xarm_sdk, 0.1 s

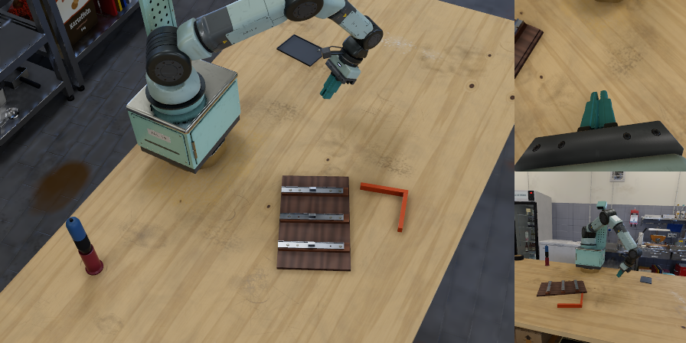R 292 302 92, -33 -42 -85, -86 51 8, 5. Camera 917 -1001 1465, -37 53 -77, 86 51 -6
arm.set_servo_cartesian([292.0, 301.9, 92.4, 174.5, -31.7, -117.9])
arm.set_gripper_position(42)

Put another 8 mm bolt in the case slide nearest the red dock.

arm.set_servo_cartesian([325.4, 259.8, 97.5, 175.0, -36.6, -135.0])
arm.set_gripper_position(33)
